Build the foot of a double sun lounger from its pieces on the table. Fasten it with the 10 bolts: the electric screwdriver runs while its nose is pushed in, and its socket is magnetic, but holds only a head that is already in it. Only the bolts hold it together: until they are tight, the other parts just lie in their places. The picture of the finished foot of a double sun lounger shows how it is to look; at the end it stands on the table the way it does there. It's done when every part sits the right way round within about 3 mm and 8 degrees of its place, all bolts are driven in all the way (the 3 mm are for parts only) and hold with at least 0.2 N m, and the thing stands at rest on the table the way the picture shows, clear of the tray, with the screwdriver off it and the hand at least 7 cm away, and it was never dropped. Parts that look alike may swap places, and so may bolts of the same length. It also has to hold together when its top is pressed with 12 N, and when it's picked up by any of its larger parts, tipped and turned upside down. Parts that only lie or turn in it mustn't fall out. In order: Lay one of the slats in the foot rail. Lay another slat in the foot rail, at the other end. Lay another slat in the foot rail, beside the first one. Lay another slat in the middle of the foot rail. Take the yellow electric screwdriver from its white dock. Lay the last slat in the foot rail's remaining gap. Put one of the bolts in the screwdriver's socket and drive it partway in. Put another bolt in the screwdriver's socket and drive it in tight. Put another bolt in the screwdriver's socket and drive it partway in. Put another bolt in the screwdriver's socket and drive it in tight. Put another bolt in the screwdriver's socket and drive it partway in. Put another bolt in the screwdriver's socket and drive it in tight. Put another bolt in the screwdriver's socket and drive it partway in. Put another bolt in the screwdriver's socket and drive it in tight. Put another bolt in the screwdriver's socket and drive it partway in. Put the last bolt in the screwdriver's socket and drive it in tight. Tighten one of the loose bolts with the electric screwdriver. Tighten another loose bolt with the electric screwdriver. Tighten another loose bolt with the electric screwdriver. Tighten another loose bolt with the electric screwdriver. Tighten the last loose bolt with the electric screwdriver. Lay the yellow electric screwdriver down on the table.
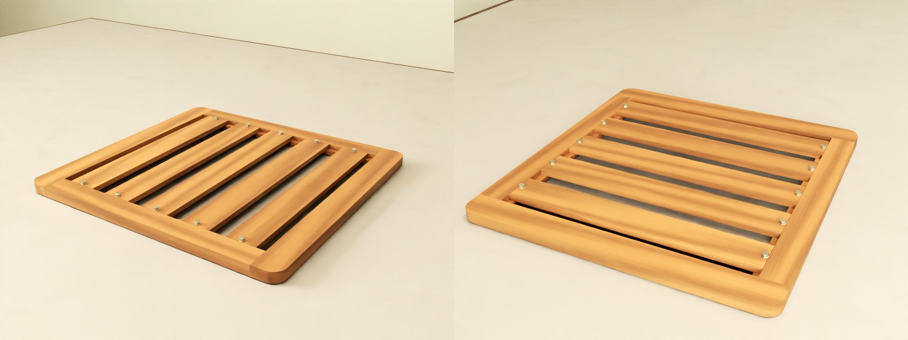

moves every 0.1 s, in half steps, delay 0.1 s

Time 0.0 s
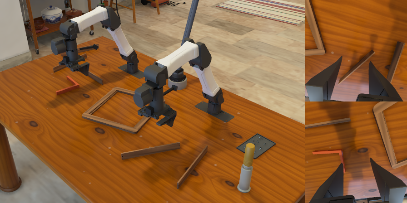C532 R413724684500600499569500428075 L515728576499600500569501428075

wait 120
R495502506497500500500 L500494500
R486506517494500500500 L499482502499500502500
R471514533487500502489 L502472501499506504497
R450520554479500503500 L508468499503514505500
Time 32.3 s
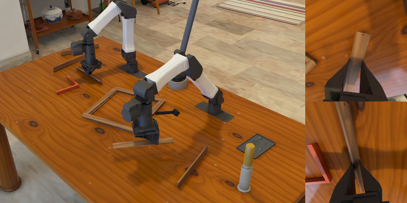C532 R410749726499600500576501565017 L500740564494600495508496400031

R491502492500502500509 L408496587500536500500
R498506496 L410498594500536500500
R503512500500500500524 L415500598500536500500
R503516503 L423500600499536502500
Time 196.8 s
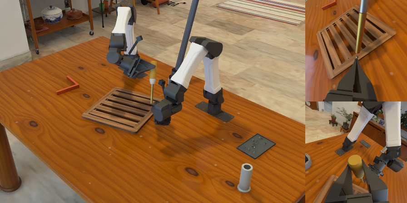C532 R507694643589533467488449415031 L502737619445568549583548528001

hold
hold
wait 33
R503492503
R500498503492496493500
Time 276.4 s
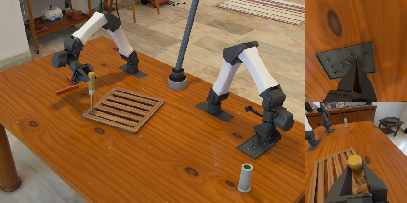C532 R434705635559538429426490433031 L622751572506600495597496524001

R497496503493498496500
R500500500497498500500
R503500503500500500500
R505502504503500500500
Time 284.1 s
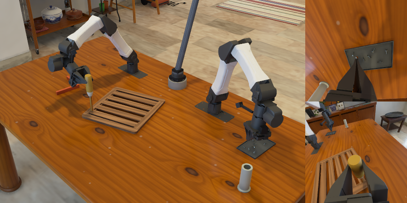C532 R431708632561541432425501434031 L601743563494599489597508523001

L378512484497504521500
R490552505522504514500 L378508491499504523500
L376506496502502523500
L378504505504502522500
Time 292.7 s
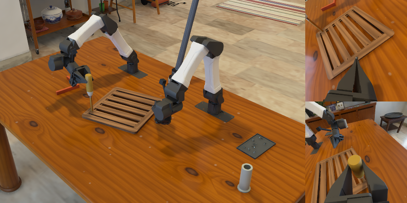C532 R433707632559542431425497434031 L503737620445568549583548527001

R548514502491504537500
R554516502491506540500
R554514502491504540500
R552510501491502537500
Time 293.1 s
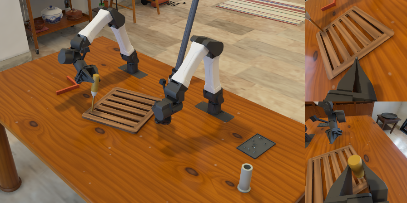C532 R441708633549549428425481436031 L503737620445568549583548527001

R541504499491502532500
R531494498490500523500
R520482499
R513470498492496506500
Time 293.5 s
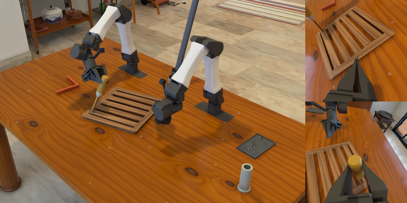C532 R449710634537556426429466438031 L503737620445568549583548527001

R518456497492492501500
R528444495492488501500
R555440489491478498500
R581442483493470496500
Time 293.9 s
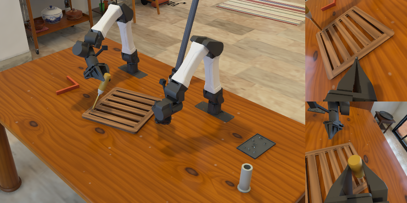C532 R452705633539556427432464436031 L503737620445568549583548527001

R607446484492462493500
R620454488492458493500
R626456496494454492500
R626458501494454492500
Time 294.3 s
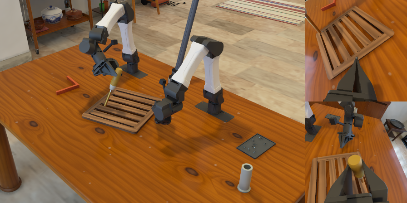C532 R471698631555555437447465423031 L503737620445568549583548527001

R628456508494456492500
R626458514494456489500
R625460521495456488500
R621462529495458488500
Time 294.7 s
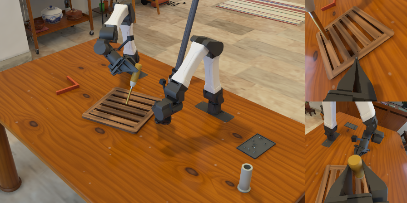C532 R491693632570553451465466413031 L503737620445568549583548527001

R611466528496462489500
R591472521495468490500
R560488507495476490500
R534502495
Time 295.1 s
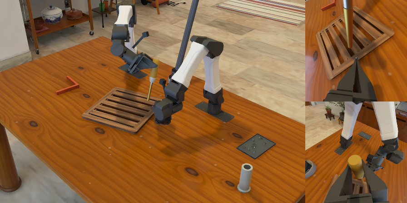C532 R512689636581550470486467407031 L503737620445568549583548527001

R514506491
R505500491
R504494495
hold
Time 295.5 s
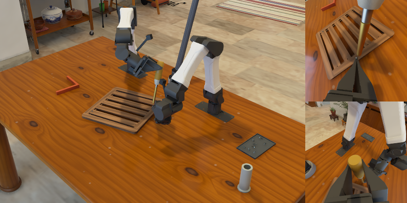C532 R514692634583549472488468406031 L503737620445568549583548527001

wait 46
R503486500
R502490494494498495500
R502494489493500496500
R499496486 L497496500
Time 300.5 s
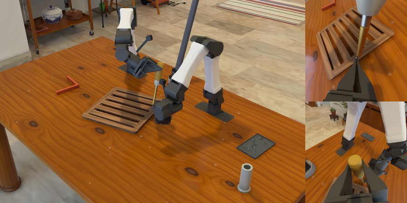C532 R514692634582549472488468406031 L503737620445568549583548527001

R498498487 L496496499503498500500
R498498490496498499500 L496494502504498501500
R500496494494500500500 L496494505504500501500
R498502499497500500500 L496490505506500502500
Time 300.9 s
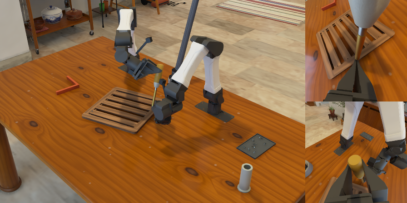C532 R514694632582549471487467406031 L502737620445568549583548527001

R496506502499502502500 L496488505507500504500
R496508505502502501500 L496486507
R495510509502500501500 L495484509
R492518527489494501500
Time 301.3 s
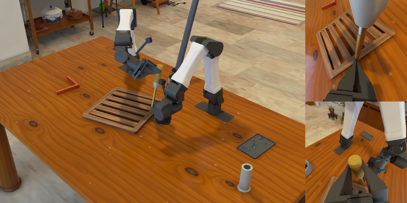C532 R513695633582550471487467407031 L502737619445568549584548527001

R488526548474486499500 L496484507509500505500
R486534559463482500500
R483538559457482500500 L498484509
R484540552457484500500 L496484510512500505500
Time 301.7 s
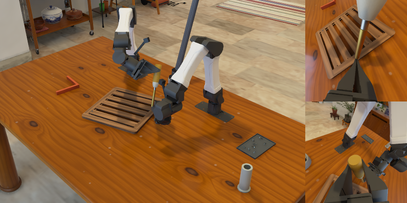C532 R511698641585543470495449414031 L502737619446568549584547527001

R485536545459486501500 L498482511
R489524528472490502500 L498482511
hold
hold
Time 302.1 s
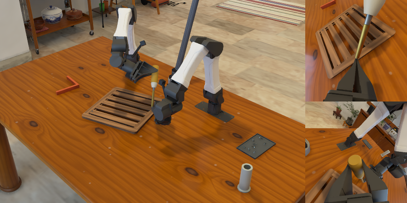C532 R509704649588536469502431427031 L502737619446568549584547527001

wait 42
R497502492495502503500 L497476519516502506500
R496506486492504506500 L499470526522502506500
R493514481489508512500 L499460534527502508500
R490522475490510518500 L500450543535504509500
R488522474490510518500 L501452541535504509500
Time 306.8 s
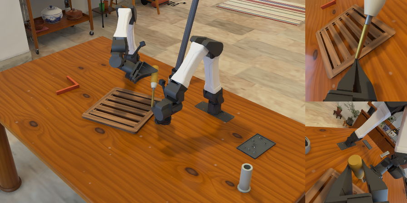C532 R509704649588536468502431428031 L502737620446568549584547528001

R488516477490508515500 L504456535
R492506485493504508500 L503468524523502507500
R497496492494502500500 L499480513512500505500
R500492497494500498500 L498486506507500504500
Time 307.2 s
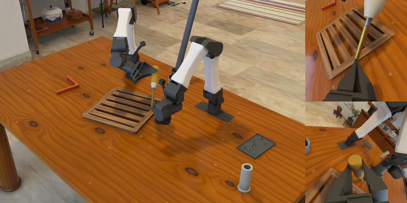C532 R509704649587537468503431428031 L502737620446567550584547528001

R503488500495498496500 L497490503503500503500
R503486503495496496500 L499490504
hold
hold
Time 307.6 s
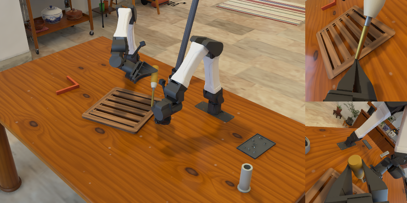C532 R509704649588536468502431428031 L502737619445568549584548527001

hold
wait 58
L500494503504500501514
L500494503504500501511
hold
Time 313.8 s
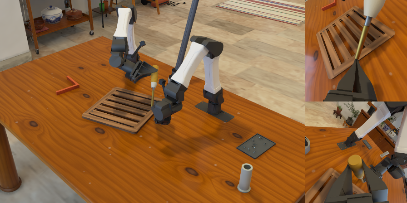C532 R509704649588536469503431428031 L502737619445568549584548527012

hold
hold
R502488504 L504492498
R502486507495496493500 L509490492503500500500
R499480510501496493500 L520484477498500499500
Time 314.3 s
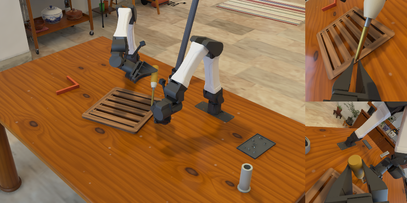C532 R509704649588536468503431428031 L503736619445567550583548528012

R494474510509498492500 L529474461494498498500
R488466492521502494500 L540476442489494498500
R485464463531508498500 L550484424483490496500
R485472426536518502500 L558498410480484493500
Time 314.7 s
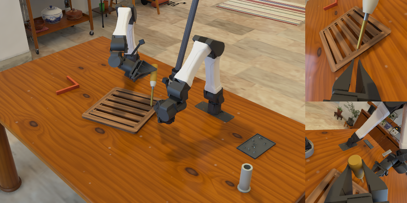C532 R507701648587539471501439420031 L509732611445570545583548528012

R487484396533528505500 L564512402477480490497
R486490379526538507500 L574520400476478487507
R486492376522542506500 L583522402476478485500
R487494390516538500500 L591520407479478484500
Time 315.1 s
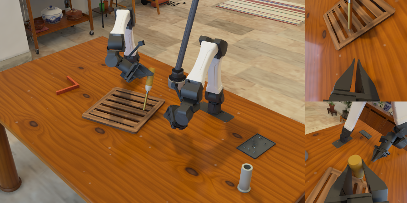C532 R504700630578551464486458410031 L521734593445579527583547531009

R488502407510532498500 L598522413480480483500
R490512438504520498500 L601518421482480481500
R495518466500510497500 L603512428483480480500
R499516486 L608508437486480480500
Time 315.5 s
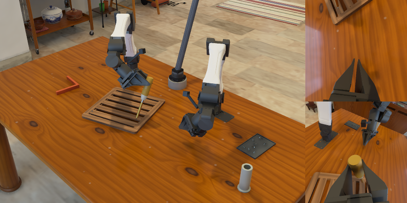C532 R501703615569556454469466411031 L539738576451587509583543537009

R502510494 L613508450487480478500
R504504495 L618510459490482478500
R504498495 L620512469491482476500
L619510476494482476500
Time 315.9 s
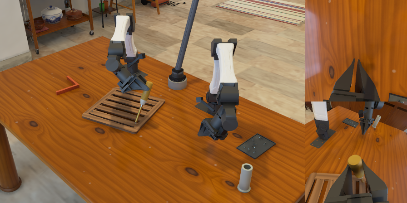C532 R501707614569556454468467411031 L560739566463593496583535544009

L619508485497482476500
R503490497 L623506493498482477500
L625504503500482479500
L626504514501482477500
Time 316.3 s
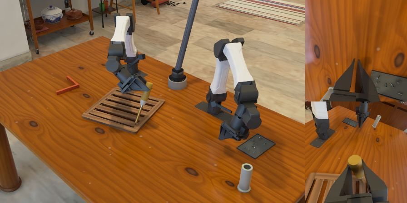C532 R501707614569556454468466411031 L579741563476597490582525552009

L628504524504482477500
L624502534506484478500
L622500540507484480500
L614500546509484481500
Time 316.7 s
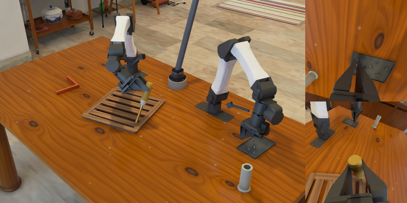C532 R501707614569556454468466411031 L606741567494599489577512562009

L606502552510484482500
L583512548510488485500
L561526540508492491500
L534532525504496495500
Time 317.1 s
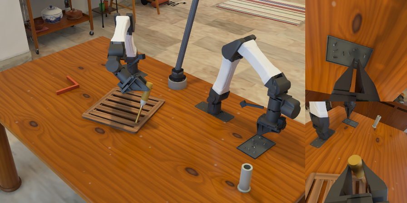C532 R501707614569556454468466411031 L624742575505600494572500569009

L518532513503498497500
L506522505
hold
L502504501
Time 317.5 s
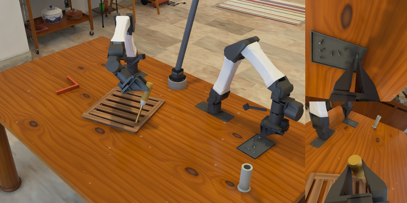C532 R501707614569556454468466411031 L627747578507600495571499571009

hold
hold
hold
hold
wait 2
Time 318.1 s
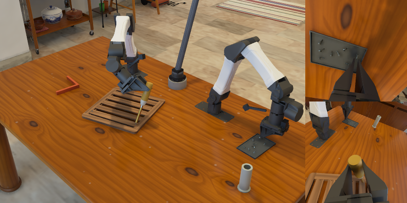C532 R501707614569556454468466411031 L627747578507600495571499571009

hold
hold
hold
hold
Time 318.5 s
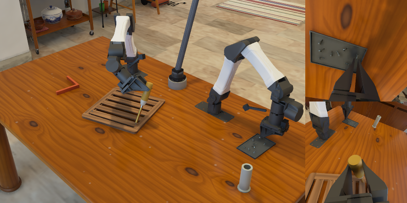C532 R501707614569556454468466411031 L627747578507600495571499571009

hold
hold
hold
hold
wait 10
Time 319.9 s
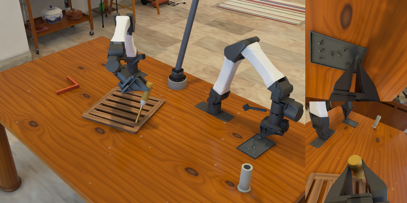C532 R501707614569556454468466411031 L627747578507600495571499571009

hold
hold
hold
hold
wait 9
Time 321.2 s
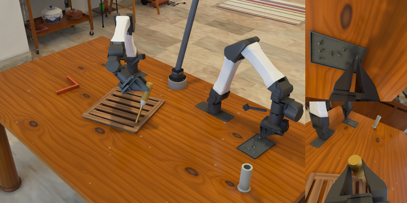C532 R501707614569556454468466411031 L627747578507600496571499571009

hold
hold
hold
hold
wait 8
